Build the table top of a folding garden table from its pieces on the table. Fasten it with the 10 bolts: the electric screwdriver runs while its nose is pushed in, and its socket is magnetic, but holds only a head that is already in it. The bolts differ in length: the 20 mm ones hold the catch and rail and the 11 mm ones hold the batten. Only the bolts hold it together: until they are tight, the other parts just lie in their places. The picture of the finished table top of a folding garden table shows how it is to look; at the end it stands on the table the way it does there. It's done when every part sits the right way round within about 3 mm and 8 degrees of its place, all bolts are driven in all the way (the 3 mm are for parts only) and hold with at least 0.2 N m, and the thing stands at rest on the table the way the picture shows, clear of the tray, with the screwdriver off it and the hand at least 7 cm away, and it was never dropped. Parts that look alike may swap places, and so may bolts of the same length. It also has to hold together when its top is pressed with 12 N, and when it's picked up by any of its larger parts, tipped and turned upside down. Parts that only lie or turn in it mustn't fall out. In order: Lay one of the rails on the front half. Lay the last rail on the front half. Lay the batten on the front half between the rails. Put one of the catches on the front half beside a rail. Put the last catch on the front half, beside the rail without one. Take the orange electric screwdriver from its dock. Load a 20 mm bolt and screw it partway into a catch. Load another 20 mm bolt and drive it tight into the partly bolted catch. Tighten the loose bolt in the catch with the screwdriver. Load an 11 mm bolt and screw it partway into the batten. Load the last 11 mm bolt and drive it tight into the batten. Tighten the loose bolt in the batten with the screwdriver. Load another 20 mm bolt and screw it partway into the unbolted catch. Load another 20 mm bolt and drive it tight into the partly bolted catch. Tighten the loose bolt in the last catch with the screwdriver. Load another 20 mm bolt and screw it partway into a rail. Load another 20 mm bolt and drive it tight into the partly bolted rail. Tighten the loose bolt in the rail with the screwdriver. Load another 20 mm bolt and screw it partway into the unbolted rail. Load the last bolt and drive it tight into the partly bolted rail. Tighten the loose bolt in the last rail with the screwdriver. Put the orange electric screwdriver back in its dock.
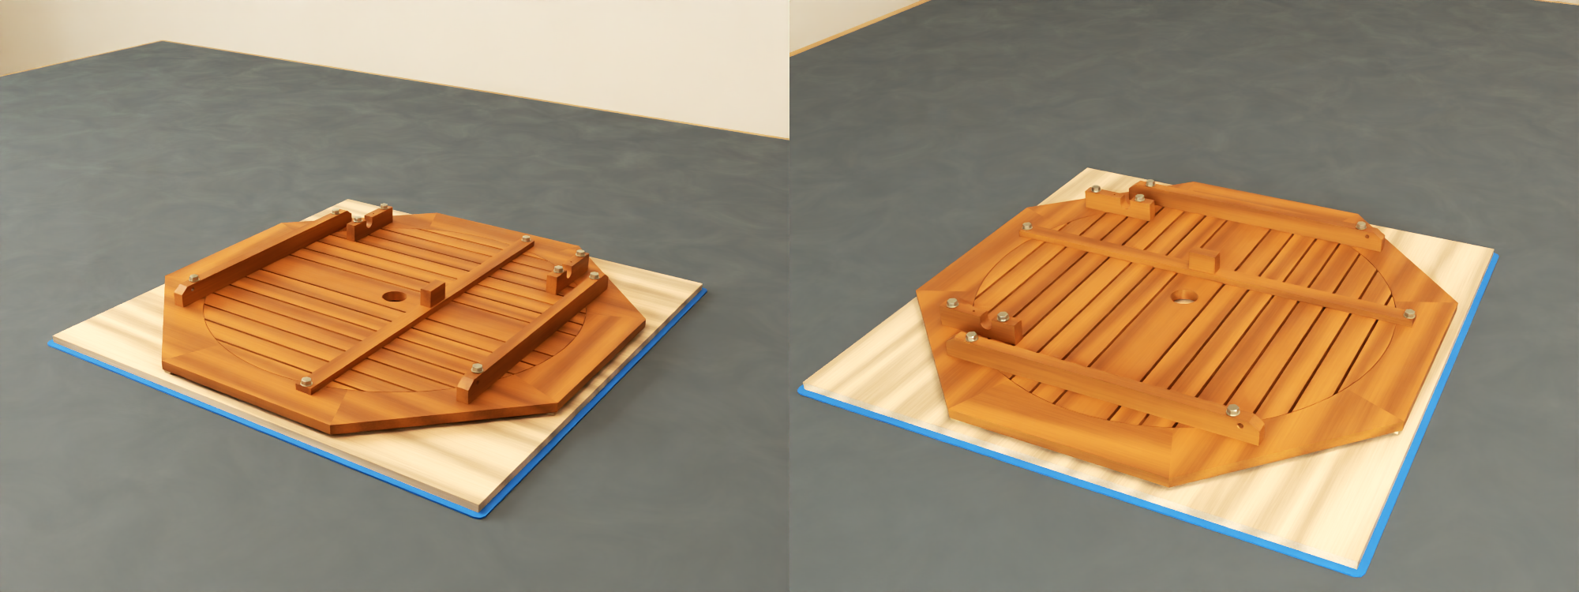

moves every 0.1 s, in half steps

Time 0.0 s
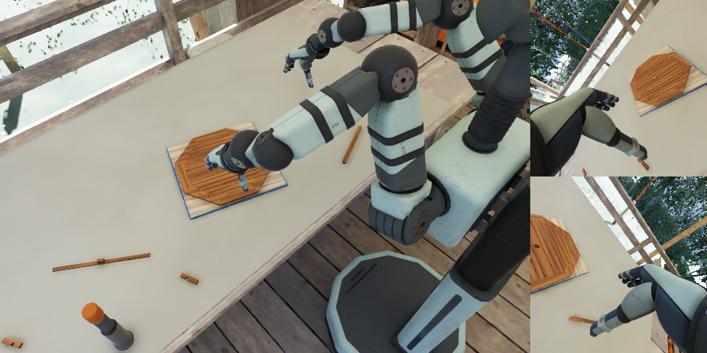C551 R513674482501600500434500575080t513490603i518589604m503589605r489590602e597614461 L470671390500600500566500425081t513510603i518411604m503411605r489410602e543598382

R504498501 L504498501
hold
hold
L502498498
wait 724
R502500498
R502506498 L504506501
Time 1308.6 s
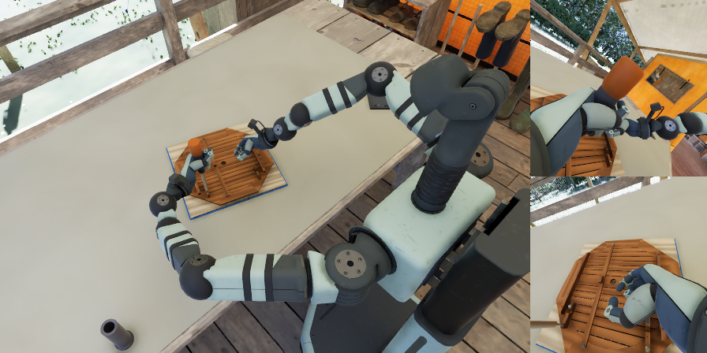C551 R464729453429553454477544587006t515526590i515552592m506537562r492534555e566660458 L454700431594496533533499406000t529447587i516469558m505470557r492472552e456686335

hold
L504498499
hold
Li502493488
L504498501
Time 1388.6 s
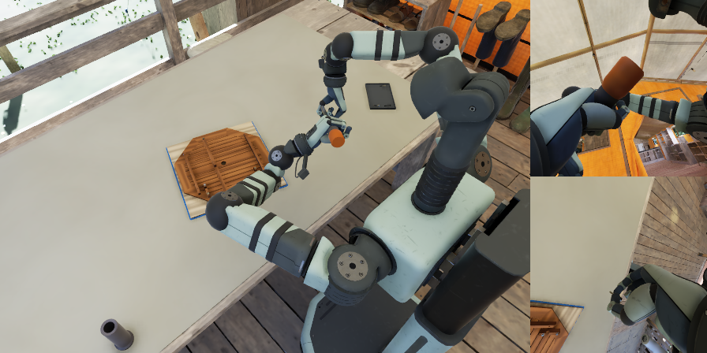C551 R532704468439573470579556476000t515533590i516544591m505536559r492534552e596638459 L545679430600510499491594467000t529446587i517469558m505470557r492472551e467681371

L510500497491498505500m500491491
L516502498485494508500
L520502499481494510500
L524500499476492511500
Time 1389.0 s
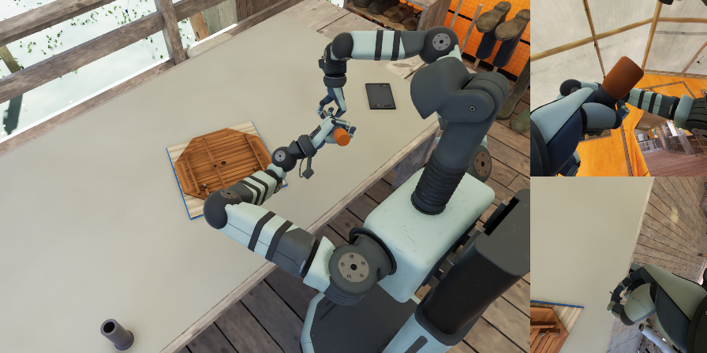C551 R532704467439573470579556476000t515533590i516544591m505536559r492534552e596638459 L548680430599514501488589457000t529446587i517469558m505470557r492472551e466676370

L526502501474492513500e498466486
L524504505476492515500
L517508512480494512500
L508512519487496506500
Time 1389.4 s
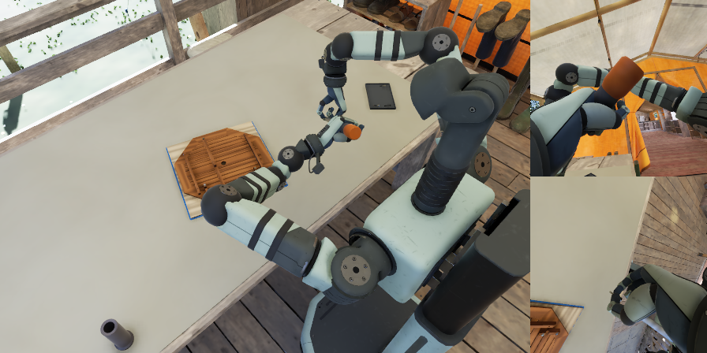C551 R532704467439573470579556476000t515533590i516544591m505536559r492534552e596638459 L553682432597523503483579441000t529446587i517469558m505470557r492472551e467670368

L501514520494498503500
L498512516
L499506508
R502498496
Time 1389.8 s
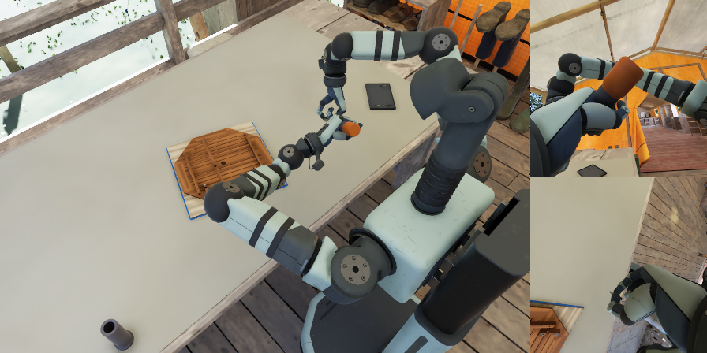C551 R532705468439573470579556476000t515533590i516544591m505536559r492534552e596638459 L553685436597524503483577439000t529446587i517469558m505470557r492472551e468671370

Lm499491491
Li501492489r499490494
hold
hold
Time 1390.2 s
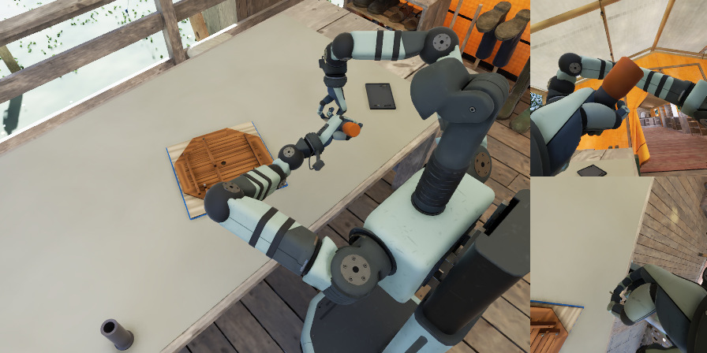C551 R532704467439573470579556476000t515533590i516544591m505536559r492534552e596638459 L553685436597524503483577439000t529446587i517469558m504470557r492472552e468671370

hold
hold
Lm501491490
Lr499491493
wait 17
Lm499491491r500491493
hold
hold
hold
Lm500491491
hold
hold
Lm501491491
hold
hold
hold
hold
hold
hold
hold
hold
hold
hold
hold
Lm499491491r499490494
hold
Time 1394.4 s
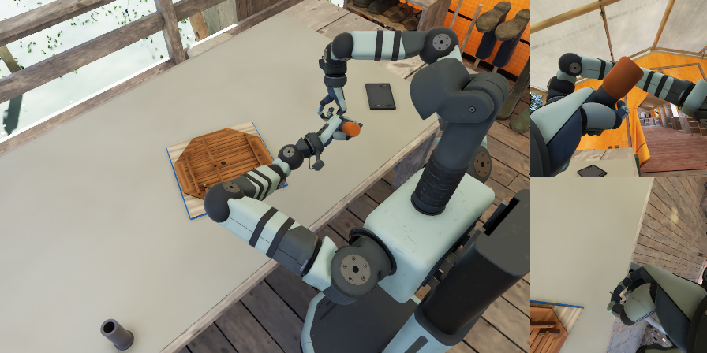C551 R532704467439573470579556476000t515533590i516544591m505536559r492534552e596638459 L553685436597524503483577439000t529446587i517469558m505470557r492472551e468671370

hold
hold
hold
Lr499491493
Lm501491490
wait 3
R502496496502500500500
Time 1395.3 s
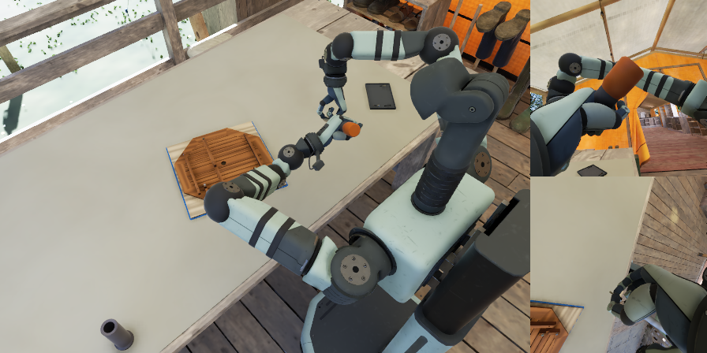C551 R532704467439573470579556476000t515533590i516544591m505536559r492534552e596638459 L553685436597524503483577439000t529446587i517469558m505470557r492472552e468671370

R503496494506502501500
R501494492508502501500
R501494492508502501500
R503496492508502501500
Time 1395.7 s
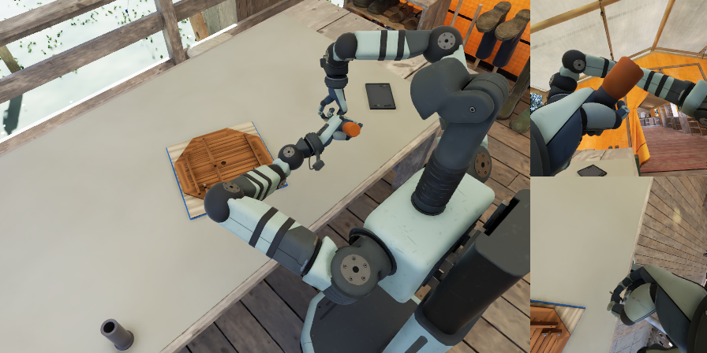C551 R532704467438574475578558478000t515533590i516544591m505536559r492534552e598637459 L553685436597524503483577439000t529446587i517469558m505470557r492472552e468671370

hold
R502498496
R502498496
R501498494 Lm500491491
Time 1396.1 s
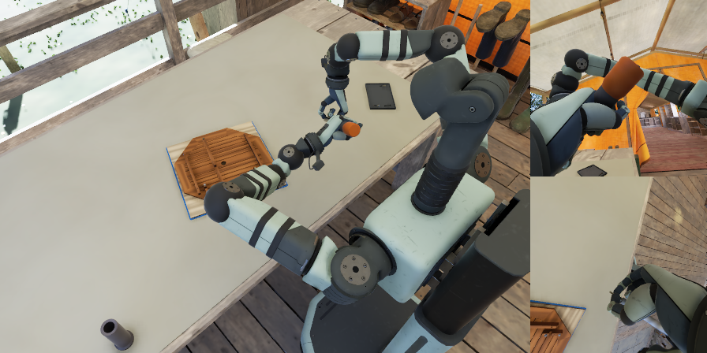C551 R532703466438574476578558479000t515533590i516544591m505536559r492534552e600637459 L553685436597524503483577439000t529446587i517469558m505470557r492472552e468671370

hold
hold
R502498496
Li502492489
